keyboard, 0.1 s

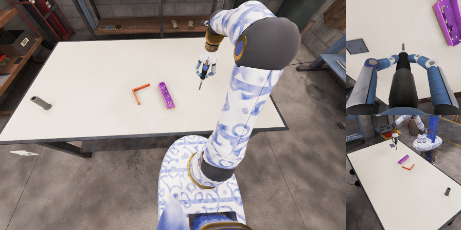R 169 497 530, 0 100 2, -66 -1 75, 23, tips 0 -19 146, 17 9 146, -17 10 146. Base. Camera 700, 0 88 48, 100 0 0

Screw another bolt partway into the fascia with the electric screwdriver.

> d9 s2 e4 x15 middle 0 1 1
